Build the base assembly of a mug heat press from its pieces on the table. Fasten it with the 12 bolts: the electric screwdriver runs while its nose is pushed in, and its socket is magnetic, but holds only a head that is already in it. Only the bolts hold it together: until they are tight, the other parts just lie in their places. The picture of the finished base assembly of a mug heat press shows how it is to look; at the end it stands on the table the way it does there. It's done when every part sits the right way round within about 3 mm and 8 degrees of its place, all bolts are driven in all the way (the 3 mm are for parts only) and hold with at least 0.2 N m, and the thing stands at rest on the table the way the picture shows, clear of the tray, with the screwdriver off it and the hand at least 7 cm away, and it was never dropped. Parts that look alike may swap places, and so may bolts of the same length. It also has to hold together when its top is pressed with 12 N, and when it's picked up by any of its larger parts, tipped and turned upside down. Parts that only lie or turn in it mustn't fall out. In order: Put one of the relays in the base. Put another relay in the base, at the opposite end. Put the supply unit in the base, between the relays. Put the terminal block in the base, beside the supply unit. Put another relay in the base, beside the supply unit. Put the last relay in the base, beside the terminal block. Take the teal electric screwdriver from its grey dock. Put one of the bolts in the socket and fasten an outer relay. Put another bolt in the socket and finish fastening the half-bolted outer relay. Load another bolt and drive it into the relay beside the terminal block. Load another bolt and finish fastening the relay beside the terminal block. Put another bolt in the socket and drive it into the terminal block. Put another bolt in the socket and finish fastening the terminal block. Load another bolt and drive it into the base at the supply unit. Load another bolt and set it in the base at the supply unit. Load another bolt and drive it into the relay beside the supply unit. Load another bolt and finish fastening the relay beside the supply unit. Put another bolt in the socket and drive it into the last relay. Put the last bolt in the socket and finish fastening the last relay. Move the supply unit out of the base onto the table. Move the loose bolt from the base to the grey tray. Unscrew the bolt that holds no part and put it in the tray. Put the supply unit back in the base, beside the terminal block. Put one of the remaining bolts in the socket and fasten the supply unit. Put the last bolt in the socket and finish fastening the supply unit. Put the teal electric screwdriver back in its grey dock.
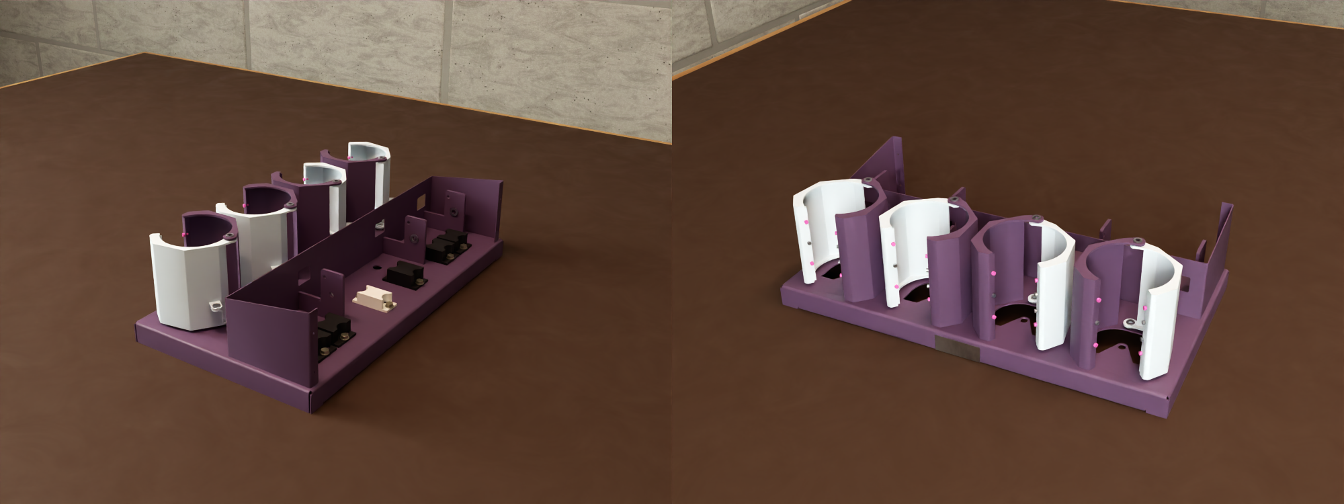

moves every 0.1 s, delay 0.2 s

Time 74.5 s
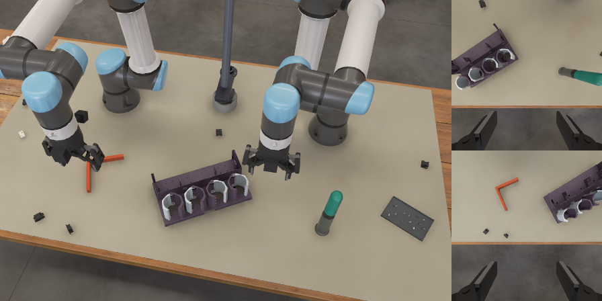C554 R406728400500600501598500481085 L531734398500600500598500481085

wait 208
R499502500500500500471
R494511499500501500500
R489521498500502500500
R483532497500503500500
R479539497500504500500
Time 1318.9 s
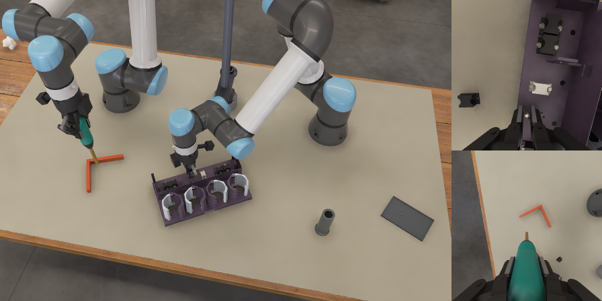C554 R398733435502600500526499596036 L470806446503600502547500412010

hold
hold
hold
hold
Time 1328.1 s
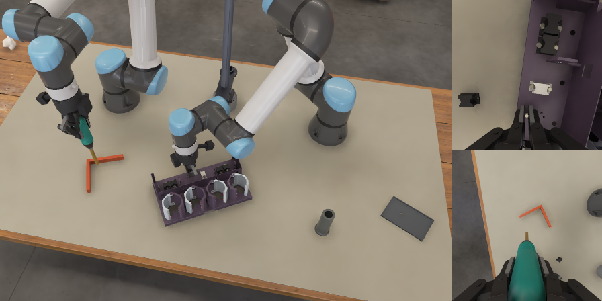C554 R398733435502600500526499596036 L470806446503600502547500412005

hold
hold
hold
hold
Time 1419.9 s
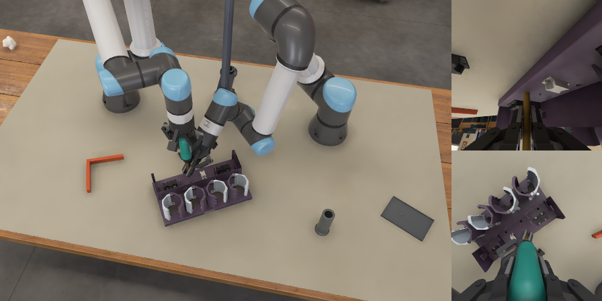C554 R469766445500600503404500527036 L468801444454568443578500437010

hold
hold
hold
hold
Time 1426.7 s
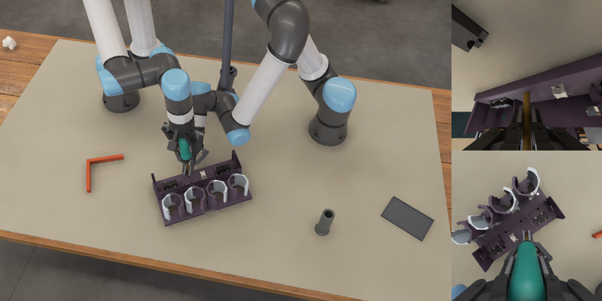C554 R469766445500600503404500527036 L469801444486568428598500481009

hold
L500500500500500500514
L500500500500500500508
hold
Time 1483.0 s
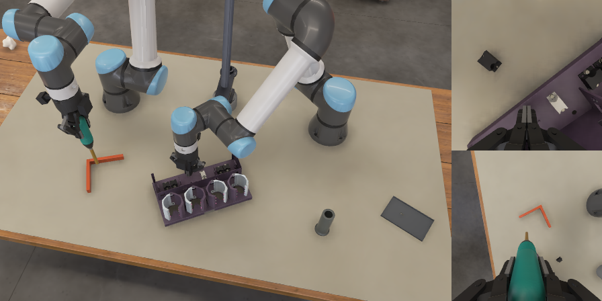C554 R398733435502600500527499596036 L469806446499600500594501467000

hold
hold
hold
hold
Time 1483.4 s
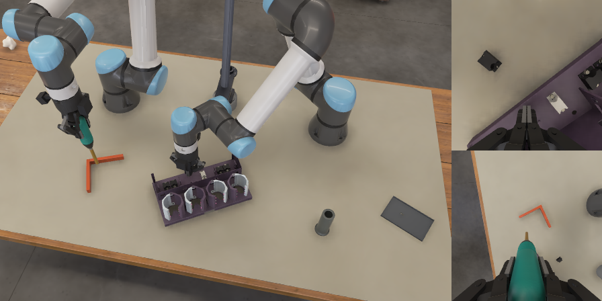C554 R398733435502600500527499596036 L469806446499600500594501467000

hold
hold
hold
hold
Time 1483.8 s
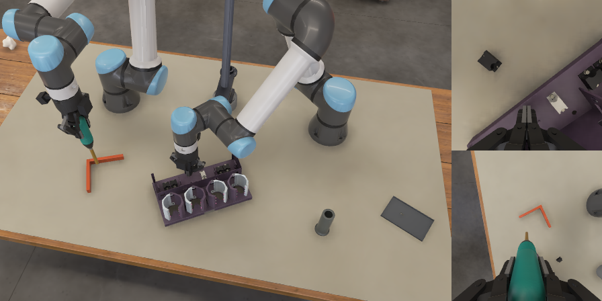C554 R398733435502600500527499596036 L469806446499600500594501467000

hold
hold
hold
hold
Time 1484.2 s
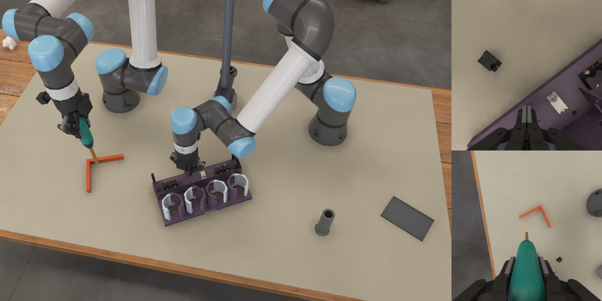C554 R398733435502600500527499596036 L469806446499600500594501467000

hold
hold
hold
hold
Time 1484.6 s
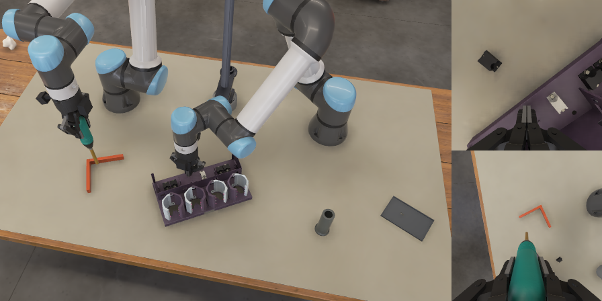C554 R398733435502600500527499596036 L469806446499600500595501467000

hold
hold
hold
hold
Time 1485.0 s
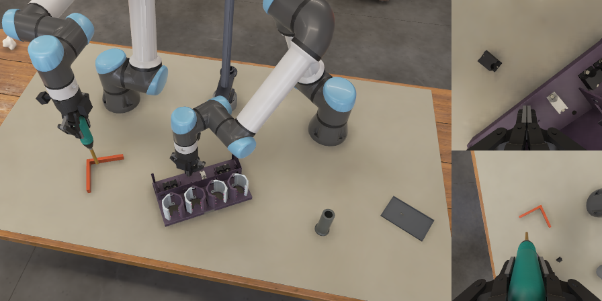C554 R398733435502600500527499596036 L469806446499600500595501467000

hold
hold
hold
hold
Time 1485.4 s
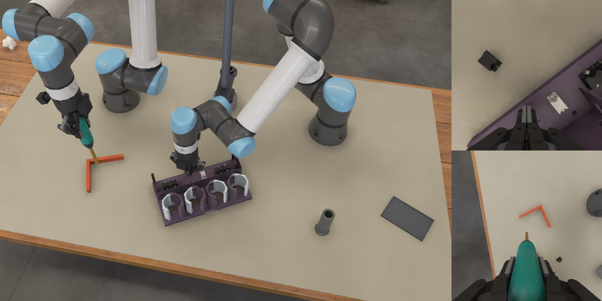C554 R398733435502600500527499596036 L469806446499600500595501467000

hold
hold
L504523503
L504525503503500498500
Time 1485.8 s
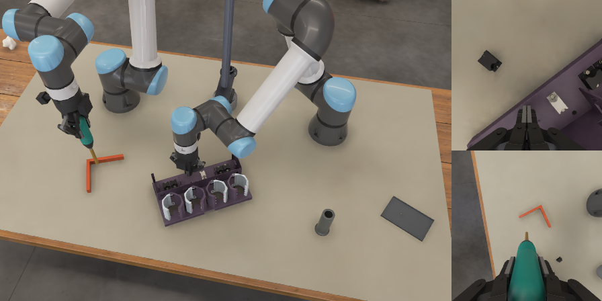C554 R398733435502600500527499596036 L469806446499600500595501467000

L504526504
L505527504503499498500
L505527504503498498500
L505527504503496497500
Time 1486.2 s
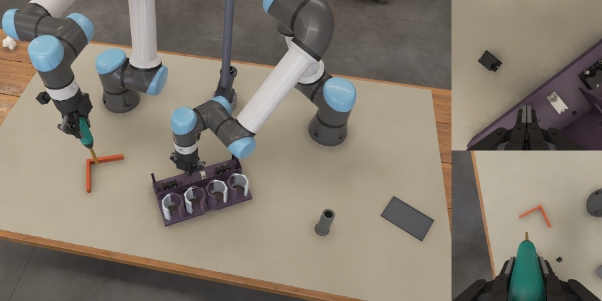C554 R398733435502600500527499596036 L469806446499600501595501467000

L504527505503496497500
L504527505503496498500
L505527504503496498500
L505527504503496498500
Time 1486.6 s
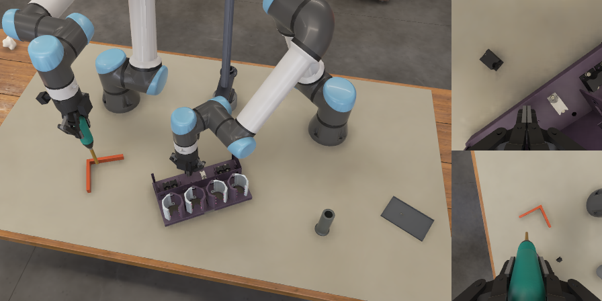C554 R398733435502600500527499596036 L469806446499600501596501471000

L504527504503496498500
L504527504503496498500
L504527504503496497500
L504527504503496497500
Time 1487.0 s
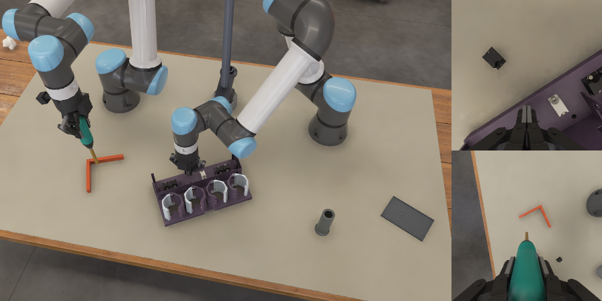C554 R398733435502600500527499596036 L469806446498600501597502476000

L504527504502496498500
L505527504502497499500
L505527504503498498500
hold
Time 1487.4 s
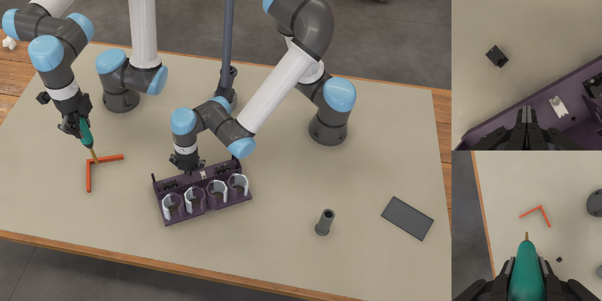C554 R398733435502600500527499596036 L469806446499600501598501481000

hold
hold
hold
hold
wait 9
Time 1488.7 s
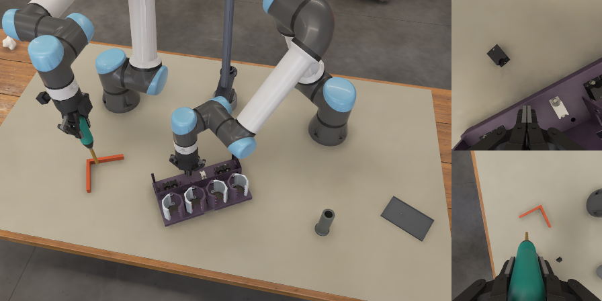C554 R398733435502600500527499596036 L469806446498600501599502483000

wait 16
L505526504
L505525504
L505524503502500498500
L504522503
L504521503
L504520503
L504519503
L504518503
L504517503501500498500
L504516503
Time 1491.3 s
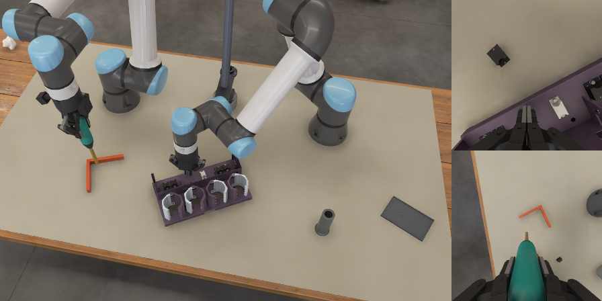C554 R398733435502600500527499596036 L469806446498600501599502483000

L504516503502498498500
L504516502502496498500
L504516503502496499500
L504516503502496499500
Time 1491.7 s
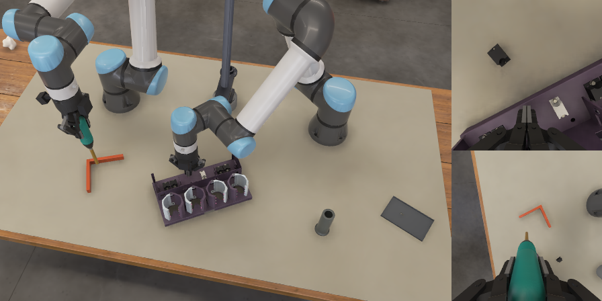C554 R398733435502600500527499596036 L469806446499600500599501485000

L504516503502495498500
L503516503502495498500
L504516503502495498500
L504516503502495498500
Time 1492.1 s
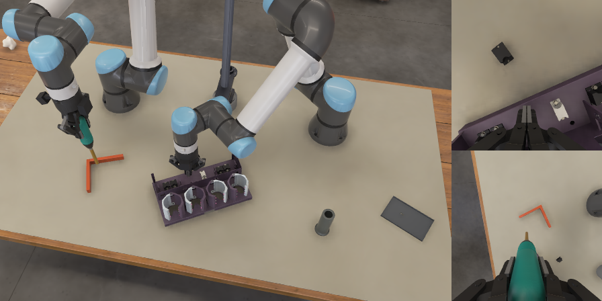C554 R398733435502600500527499596036 L469806446498600500600502492000

L504516503502495498500
L504516503502496498500
L504516503501497498500
hold
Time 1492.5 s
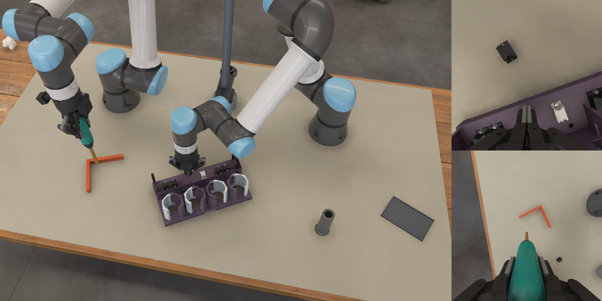C554 R398733435502600500527499596036 L469806446498600500600502499000

hold
hold
hold
hold
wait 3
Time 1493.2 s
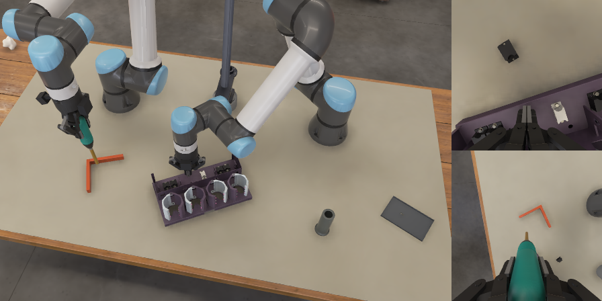C554 R398733435502600500527499596036 L469806446498600500600502500000

hold
hold
hold
hold
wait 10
